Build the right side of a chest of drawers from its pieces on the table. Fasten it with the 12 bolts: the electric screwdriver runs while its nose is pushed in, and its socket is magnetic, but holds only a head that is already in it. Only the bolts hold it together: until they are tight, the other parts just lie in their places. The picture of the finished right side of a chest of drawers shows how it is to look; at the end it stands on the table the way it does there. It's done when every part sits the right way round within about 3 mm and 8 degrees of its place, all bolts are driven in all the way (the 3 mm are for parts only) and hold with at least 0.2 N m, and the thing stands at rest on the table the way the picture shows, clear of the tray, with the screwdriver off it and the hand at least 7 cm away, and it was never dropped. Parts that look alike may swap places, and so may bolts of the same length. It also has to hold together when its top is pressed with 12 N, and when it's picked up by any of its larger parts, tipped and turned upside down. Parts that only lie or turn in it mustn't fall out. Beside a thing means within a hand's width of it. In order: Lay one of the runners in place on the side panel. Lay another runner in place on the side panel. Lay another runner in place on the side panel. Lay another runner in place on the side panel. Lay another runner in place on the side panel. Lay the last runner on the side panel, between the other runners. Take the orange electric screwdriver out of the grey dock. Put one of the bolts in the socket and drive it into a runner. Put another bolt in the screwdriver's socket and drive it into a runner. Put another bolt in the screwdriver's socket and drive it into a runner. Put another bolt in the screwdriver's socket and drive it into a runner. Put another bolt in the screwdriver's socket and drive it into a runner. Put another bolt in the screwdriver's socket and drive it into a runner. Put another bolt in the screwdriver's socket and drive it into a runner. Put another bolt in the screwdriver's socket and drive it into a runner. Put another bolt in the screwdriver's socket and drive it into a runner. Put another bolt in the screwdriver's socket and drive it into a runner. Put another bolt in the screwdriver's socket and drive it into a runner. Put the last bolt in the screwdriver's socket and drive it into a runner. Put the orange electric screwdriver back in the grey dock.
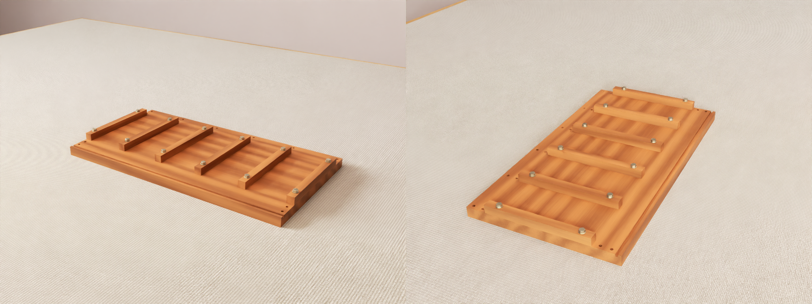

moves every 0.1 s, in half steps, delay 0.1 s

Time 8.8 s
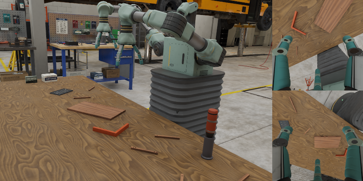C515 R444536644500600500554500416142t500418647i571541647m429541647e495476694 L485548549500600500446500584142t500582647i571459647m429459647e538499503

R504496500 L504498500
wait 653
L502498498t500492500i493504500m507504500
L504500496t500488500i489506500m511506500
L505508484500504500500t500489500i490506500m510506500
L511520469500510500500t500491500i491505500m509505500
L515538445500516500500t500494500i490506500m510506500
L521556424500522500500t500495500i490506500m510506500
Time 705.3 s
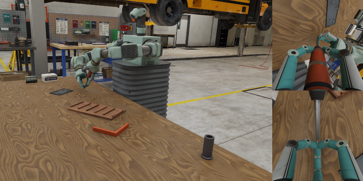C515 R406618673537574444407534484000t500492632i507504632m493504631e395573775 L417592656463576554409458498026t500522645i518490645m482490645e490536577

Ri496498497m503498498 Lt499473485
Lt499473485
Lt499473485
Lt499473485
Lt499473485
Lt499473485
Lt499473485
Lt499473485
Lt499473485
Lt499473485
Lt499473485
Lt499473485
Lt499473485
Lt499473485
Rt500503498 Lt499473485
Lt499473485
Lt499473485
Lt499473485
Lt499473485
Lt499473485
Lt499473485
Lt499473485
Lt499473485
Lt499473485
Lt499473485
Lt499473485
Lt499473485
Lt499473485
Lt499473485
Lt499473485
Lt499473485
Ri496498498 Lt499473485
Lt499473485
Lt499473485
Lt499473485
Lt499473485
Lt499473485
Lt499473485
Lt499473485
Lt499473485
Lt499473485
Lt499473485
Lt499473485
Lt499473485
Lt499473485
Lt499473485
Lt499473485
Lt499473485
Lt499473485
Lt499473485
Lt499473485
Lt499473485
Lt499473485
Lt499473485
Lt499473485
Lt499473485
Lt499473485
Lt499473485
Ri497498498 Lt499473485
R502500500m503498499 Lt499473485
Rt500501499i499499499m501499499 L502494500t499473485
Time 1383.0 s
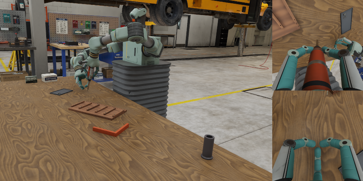C515 R403620674535577447407535490013t500485632i513507632m487508633e392565775 L425585624479594528409471528025t500521645i517490645m482490645e498510579

R406482472561564493500 L527482372454518474500
R393476463569578496500 L524494388460516476500
R387474460570586500500 L520508411468512481500e481492514
R385472458568590506500 L513522443479508488500
R387474458563590512500 L509528471487506493500
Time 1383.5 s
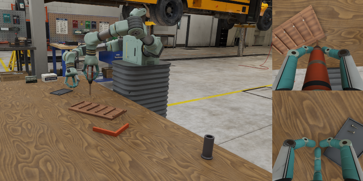C515 R383618669519593470417532546013t500485632i513507632m487508633e386556758 L429584601496600503410495543025t500521645i517490645m482490645e497501583

R395480461555584515500 L505524488
R411488466545574516500 L504514496
R436500476533554515500
R459506486521536512500
R478510494
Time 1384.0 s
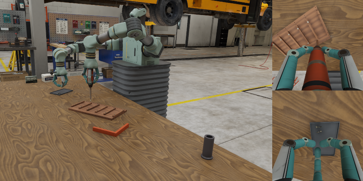C515 R365615662504600495448506585013t500485632i513507632m487508633e386546732 L430589598498600499411499545025t500521645i517490645m482490645e495503583

hold
R498502500502502502500
hold
hold
hold
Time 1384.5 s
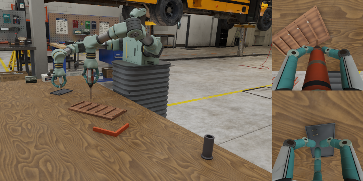C515 R362617661500600500455500589013t500485632i513507632m487508633e387546727 L430589598498600499411499545025t500521645i517490645m482490645e495503583

hold
hold
hold
hold
hold
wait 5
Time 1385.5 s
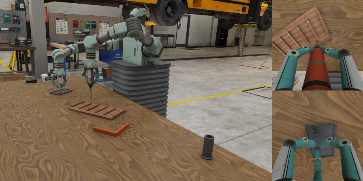C515 R362617661500600500455500589013t500485632i513507632m487508633e387546727 L430589598498600499411499545025t500521645i517490645m482490645e495503583

hold
hold
hold
hold
hold
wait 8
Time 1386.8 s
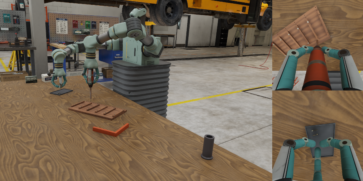C515 R362617661500600500455500589013t500485632i513507632m487508633e387546727 L430589598498600499411499545025t500521645i517490645m482490645e495503583

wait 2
L502496502
L500498502
L498502500
L496506498
R502498502 L496508498
L498506498
L500502500
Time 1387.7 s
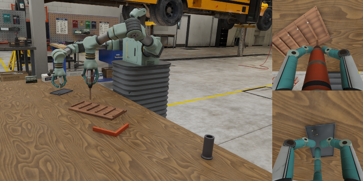C515 R362617661500600500455500589013t500485632i513507632m487508633e387546727 L429590598498600499411499545025t500521645i517490645m482490645e494504583

hold
hold
hold
hold
hold
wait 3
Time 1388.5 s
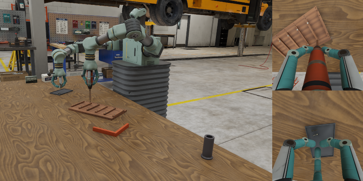C515 R362617661500600500455500589013t500485632i513507632m487508633e387546727 L429591598498600499411499545025t500521645i517490645m482490645e494505583

L502496502
L504500502
L504504504
L504504502
L502502502
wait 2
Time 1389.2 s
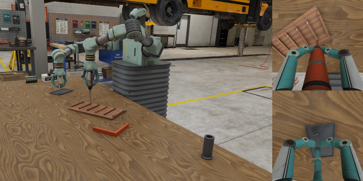C515 R362617661500600500455500589013t500485632i513507632m487508633e387546727 L429592598498600499411499545025t500521645i517490645m482490645e494506582

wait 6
L502498502
L502502502
L502506502
L502506502
L502504502
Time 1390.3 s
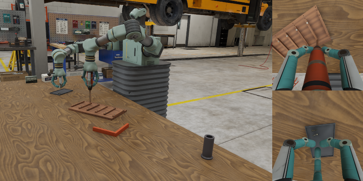C515 R362617661500600500455500589013t500485632i513507632m487508633e387546727 L429594598498600499411499545025t500521645i517490645m482490645e494506582

hold
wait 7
L504502502
L504506502
L504510502
L502512500
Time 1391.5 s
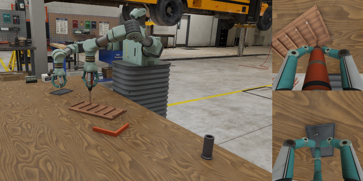C515 R362617661500600500455500589013t500485632i513507632m487508633e387546727 L429594598498600499411499545025t500521645i517490645m482490645e493507582

L502512500
Lt499475486
Lt499475486
Lt499475486
L504508500t499475486
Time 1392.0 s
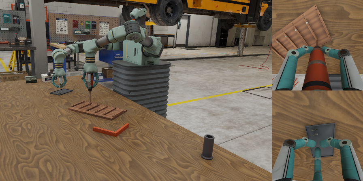C515 R362617662500600500455500589013t500485632i513507632m487508633e387546727 L429595598498600499411499545025t500520645i517490645m482490645e493507582

Lt499475486
Lt499475486
Lt499475486
hold
L502508502t499475486
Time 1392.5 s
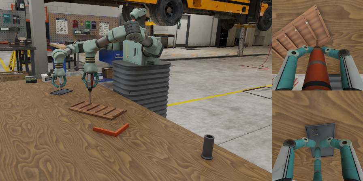C515 R362617662500600500455500589013t500485632i513507632m487508633e387546727 L429595598498600499411499545025t500520645i517490645m482490645e493508582

Lt499475486
Lt499475486
Lt499475486
Lt499475486
L504508500t499475486
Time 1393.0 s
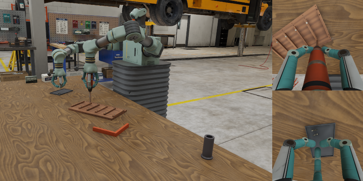C515 R362617661500600500455500589013t500485632i513507632m487508633e387546727 L429596598498600499411499545025t500520645i517490645m482490645e493508582

Lt499475486
Lt499475486
L502508502t499475486
Lt499475486
Lt499475486
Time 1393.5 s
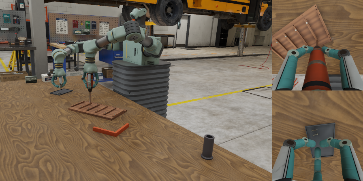C515 R362617662500600500455500589013t500485632i513507632m487508633e387546727 L429596598498600499411499545025t500520645i517490645m482490645e493508582

Lt499475486
Lt499475486
L504508500t499475486
Lt499475486
Lt499475486
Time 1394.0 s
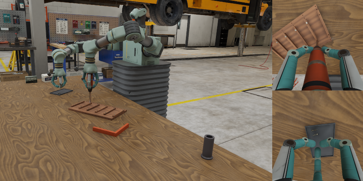C515 R362617661500600500455500589013t500485632i513507632m487508633e387546727 L429596598498600499411499545025t500520645i517490645m482490645e493508582

Lt499475486
L502508502t499475486
Lt499475486
Lt499475486
Lt499475486
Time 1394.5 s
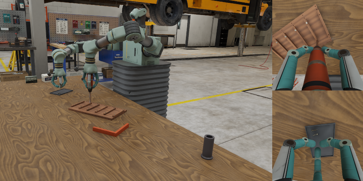C515 R362617661500600500455500589013t500485632i513507632m487508633e387546727 L429596598498600499411499545025t500520645i517490645m482490645e493508582

Lt499475486
Lt499475486
L504508500t499475486
Lt499475486
Lt499475486
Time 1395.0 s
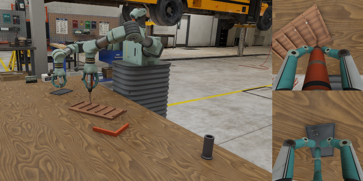C515 R362617661500600500455500589013t500485632i513507632m487508633e387546727 L429597598498600499411499545025t500520645i517490645m482490645e493508582

Lt499475486
L502508502t499475486
Lt499475486
Lt499475486
Lt499475486
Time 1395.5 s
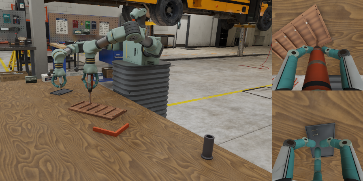C515 R362617661500600500455500589013t500485632i513507632m487508633e387546727 L429597598498600499411499545025t500520645i517490645m482490645e493508582

Lt499475486
Lt499475486
L504508502502500500500t499475486
Lt499475486
Lt499475486i466521471
